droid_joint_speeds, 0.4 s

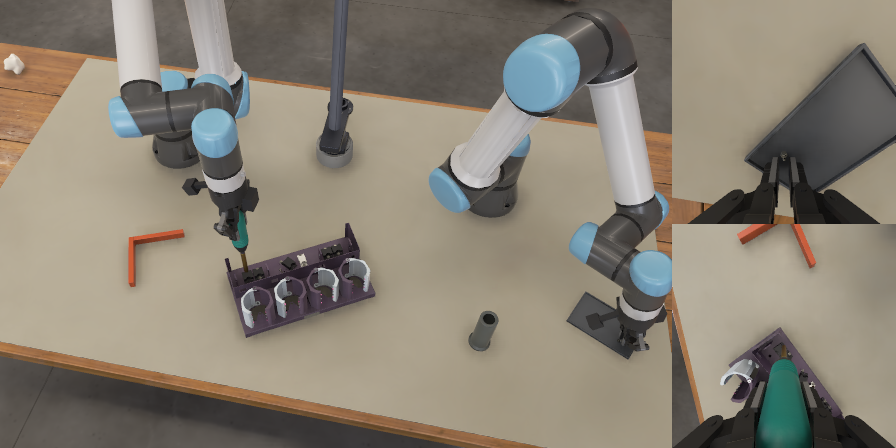R joints 22 -3 113 111 89 -63, 425 -124 974, 0 2 -100, -100 9 0, 36. L joints -52 16 129 152 100 52, 423 734 791, -5 21 -98, -97 -25 0, 10. Camera 1122 219 2011, -58 -11 -81, -19 98 0

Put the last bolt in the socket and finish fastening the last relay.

[-0.01, -0.01, 0.01, 0.00, 0.00, -0.01, 0.69, 0.00, 0.00, 0.00, 0.00, 0.00, 0.00, 0.88]
